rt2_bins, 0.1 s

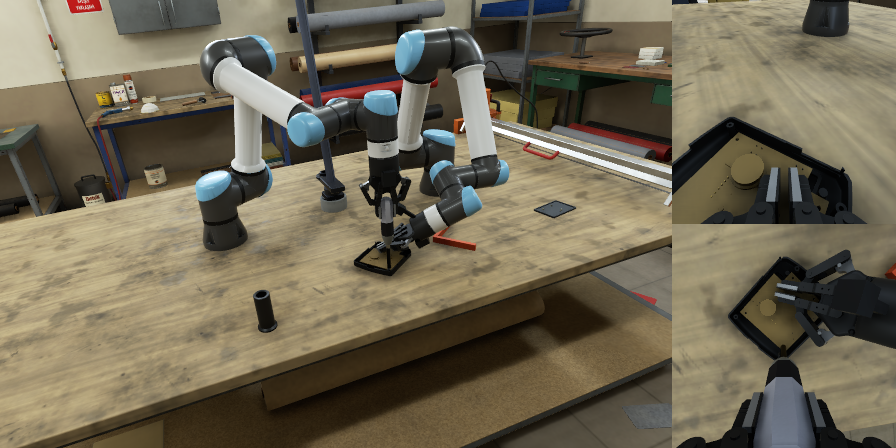R 501 -14 199, 0 1 -100, 20 98 1, 31. L 414 18 34, -37 -79 -49, -91 42 1, 6. Camera 1444 -449 684, -85 27 -45, 34 94 -9

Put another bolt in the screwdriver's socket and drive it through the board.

0 128 128 135 128 128 128 191 128 128 129 128 128 128 231
